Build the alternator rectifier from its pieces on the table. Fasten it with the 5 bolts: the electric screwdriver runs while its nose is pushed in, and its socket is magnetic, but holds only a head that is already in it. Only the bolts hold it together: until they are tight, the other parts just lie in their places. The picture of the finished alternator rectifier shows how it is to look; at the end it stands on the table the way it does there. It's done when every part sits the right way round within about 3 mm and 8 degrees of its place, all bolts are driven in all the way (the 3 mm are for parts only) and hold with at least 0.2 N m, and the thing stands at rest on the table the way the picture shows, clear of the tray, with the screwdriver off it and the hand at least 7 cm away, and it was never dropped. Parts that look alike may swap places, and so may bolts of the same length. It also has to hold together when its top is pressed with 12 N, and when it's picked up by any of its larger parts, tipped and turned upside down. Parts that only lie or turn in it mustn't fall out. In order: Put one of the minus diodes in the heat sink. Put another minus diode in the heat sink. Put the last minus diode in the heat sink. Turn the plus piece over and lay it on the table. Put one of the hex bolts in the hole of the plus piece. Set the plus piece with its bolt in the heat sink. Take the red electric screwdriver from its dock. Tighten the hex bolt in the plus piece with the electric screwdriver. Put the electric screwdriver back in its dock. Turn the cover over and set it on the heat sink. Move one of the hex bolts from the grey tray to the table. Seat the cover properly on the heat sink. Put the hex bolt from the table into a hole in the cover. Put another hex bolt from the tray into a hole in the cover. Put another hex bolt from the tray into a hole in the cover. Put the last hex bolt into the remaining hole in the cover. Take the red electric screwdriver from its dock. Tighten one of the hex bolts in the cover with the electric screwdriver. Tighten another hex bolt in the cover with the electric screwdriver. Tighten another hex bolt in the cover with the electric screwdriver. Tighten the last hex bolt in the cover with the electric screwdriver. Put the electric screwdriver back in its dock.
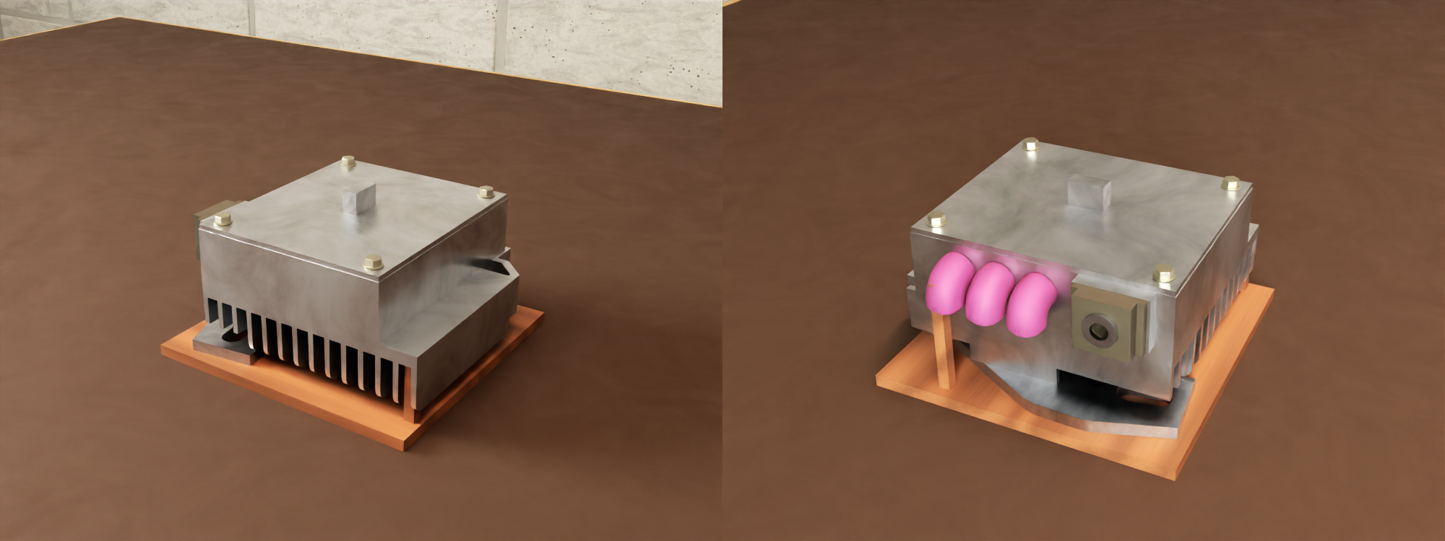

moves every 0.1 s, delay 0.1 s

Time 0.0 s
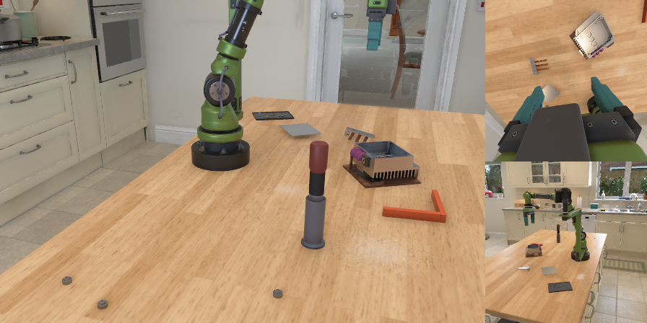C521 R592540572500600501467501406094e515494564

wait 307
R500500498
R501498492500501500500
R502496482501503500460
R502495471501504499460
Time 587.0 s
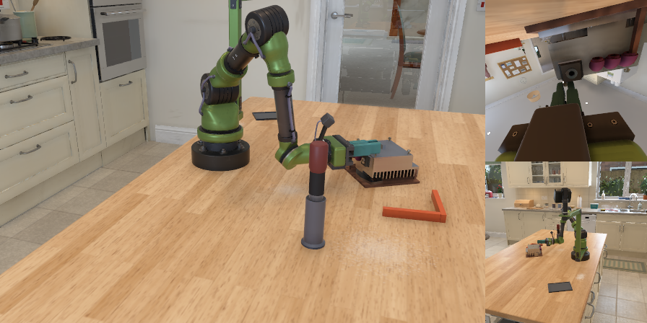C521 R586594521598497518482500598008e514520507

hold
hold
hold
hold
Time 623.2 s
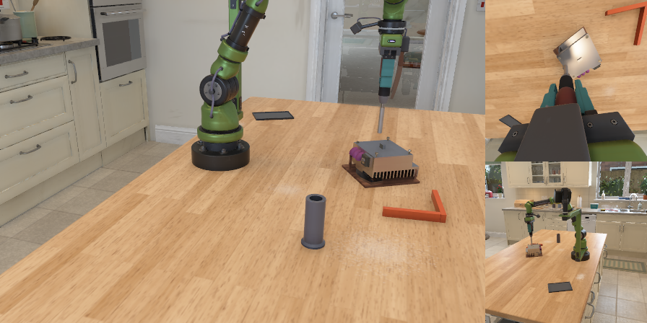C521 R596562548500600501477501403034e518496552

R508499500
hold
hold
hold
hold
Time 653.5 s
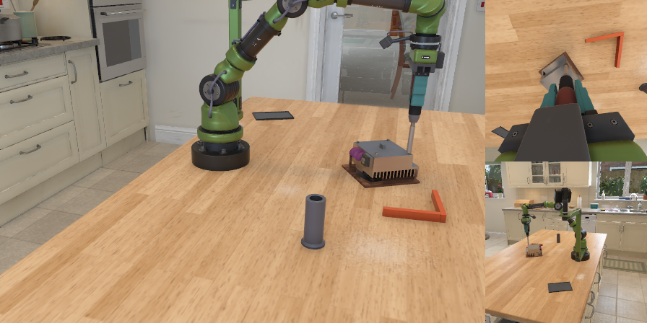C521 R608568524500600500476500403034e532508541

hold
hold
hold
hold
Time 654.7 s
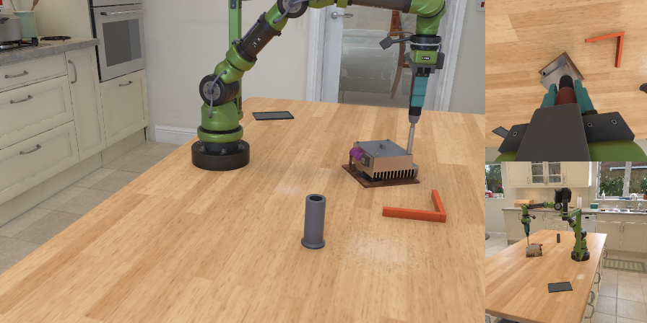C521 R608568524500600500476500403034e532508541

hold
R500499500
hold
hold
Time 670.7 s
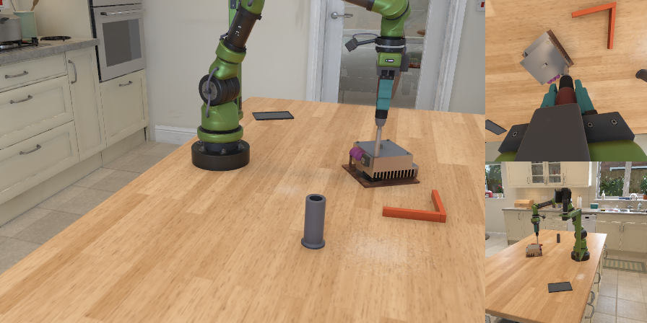C521 R586569520499600501476501403034e514496544

hold
hold
R499504499
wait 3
R500504500
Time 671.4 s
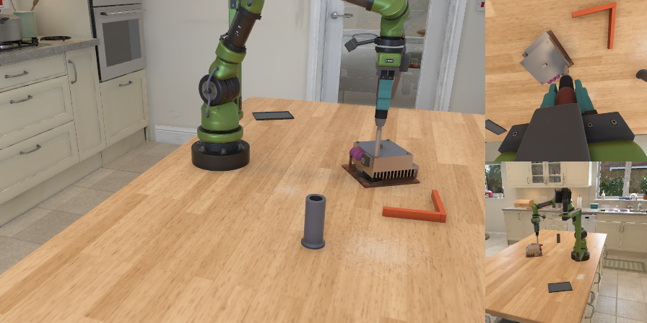C521 R586569520500600501476501403034e514496544

hold
hold
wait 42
R500501499
R499497499
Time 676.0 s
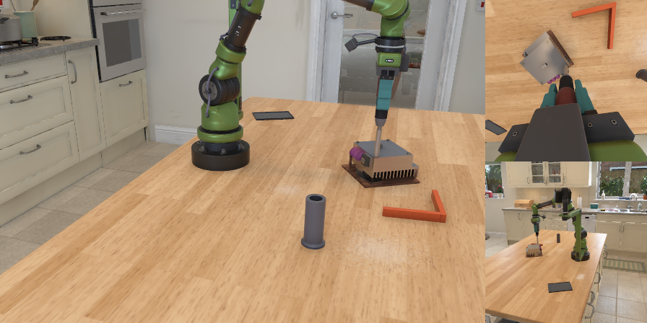C521 R586569520499600501476501403034e514496544

R498491497499501500500
R495483492499503500500
R488475482499506500500
R483475476500509500500
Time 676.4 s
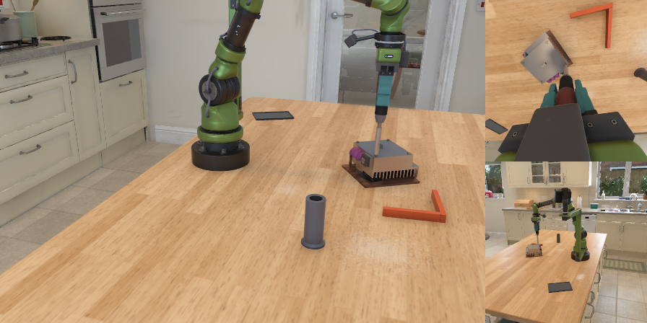C521 R585565518500600500474500403034e513496544

R477478467501513500500
R473481461501515500500
R471484458500516500500
R471487457500516500500
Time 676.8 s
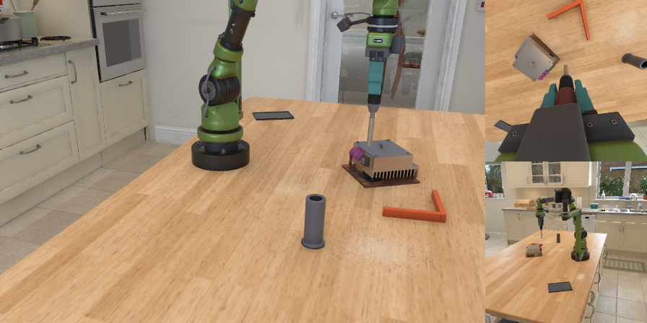C521 R575556505500600501458501409034e508494543

R471491457500516500500
R470495457500517500500
R469497456500517500500
R470499454499517500500
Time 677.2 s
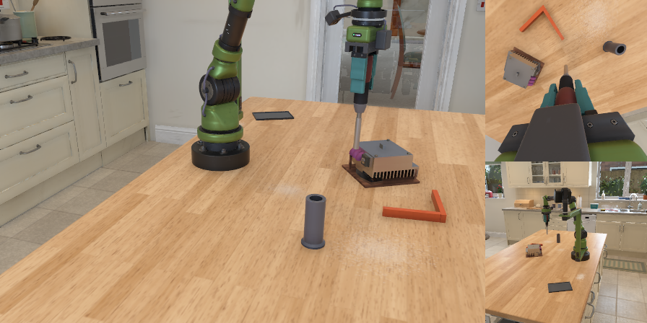C521 R562552486501600502437502423034e506495539

R470503455499517500500
R469505456499516500500
R470508457499516500500
R472511458499515501500
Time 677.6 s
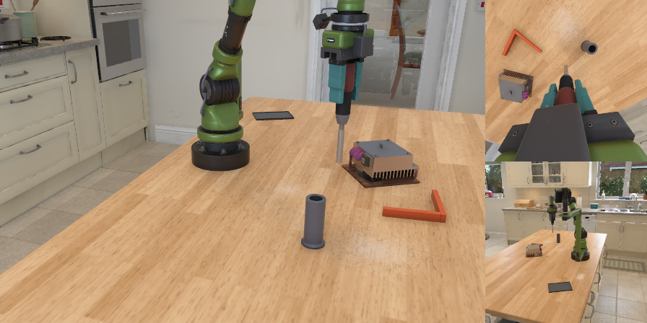C521 R549553467501600501419501441034e505498531

R475512463499512501500
R479510470499510500500e496511479
R486506479499506500500
R492502488500503500500
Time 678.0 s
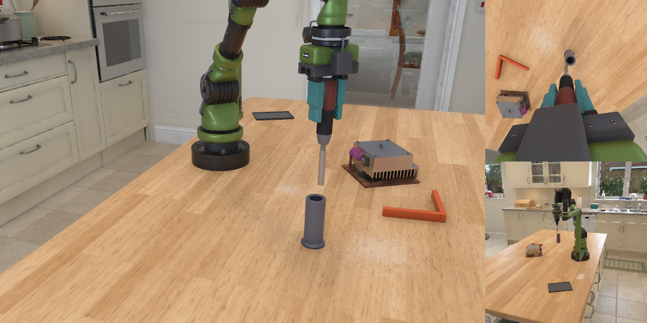C521 R538558451500600500409500458034e505503522

R497500495
hold
hold
hold
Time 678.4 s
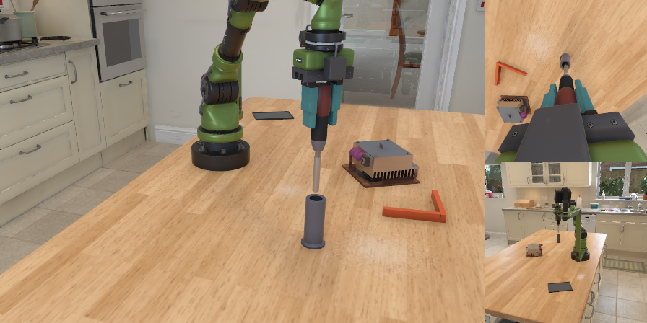C521 R535558448500600500408500460034e505505519

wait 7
R500501501
R500503501
R500508501
R500515501
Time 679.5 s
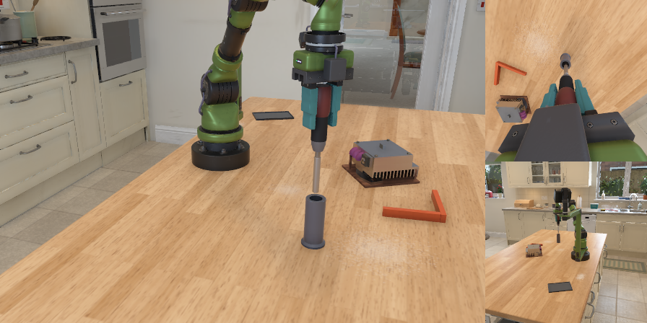C521 R536559448500600500408500460034e505504519

R500521501
R500526500
R500529499
R500531499
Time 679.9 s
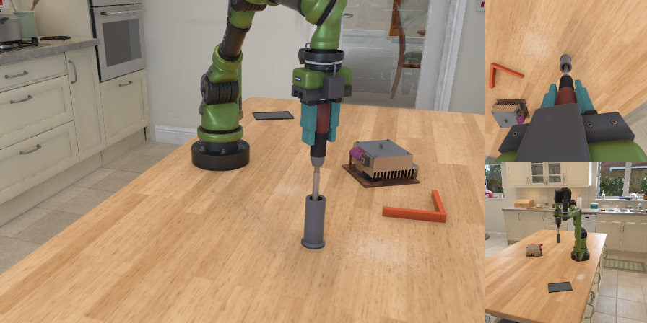C521 R536568448500600500408500460034e505504519

R500529500
R500525501
R500519501
R500514500
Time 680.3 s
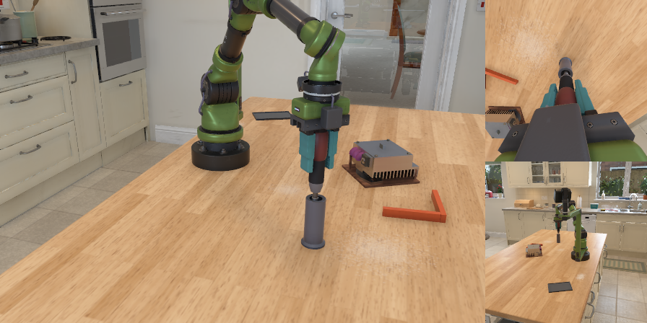C521 R536581448500600500408500460034e505506518

R500509500
R500505500
R500502500
hold
